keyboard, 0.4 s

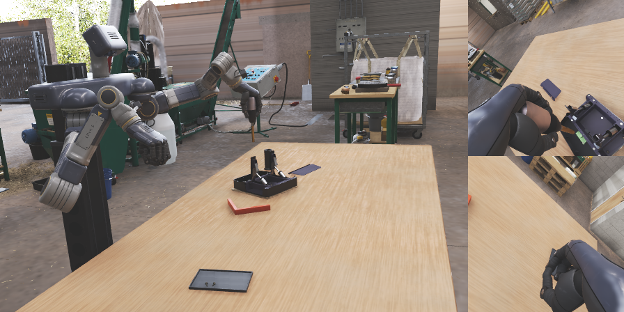R -248 325 1270, 0 100 1, 96 1 -28, 0, tips 16 44 106, 19 50 107, 6 43 71, -10 41 63, -21 39 58. L 54 261 1791, 0 100 0, -83 0 -56, 28, tips 15 -26 124, 23 -69 125, 6 -68 124, -10 -43 56, -22 -42 51. Base. Camera 580, -1 23 97, 100 6 0

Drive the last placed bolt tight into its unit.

R> d1 w2 L> d1 w2 x15 B 11 99 -3.8
